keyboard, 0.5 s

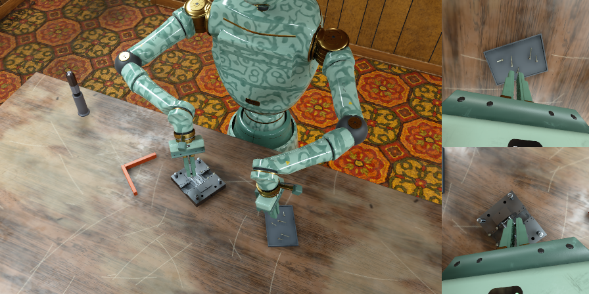R -121 1202 875, 10 88 -46, -97 0 -23, 6. L 149 1215 723, 20 98 -7, -47 3 -88, 7. Base. Camera 1279, -1 77 63, 100 2 0

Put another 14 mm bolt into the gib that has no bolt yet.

R> a13 f18 w1 e3 x6 L> d7 f21 s9 k3 q1 l5
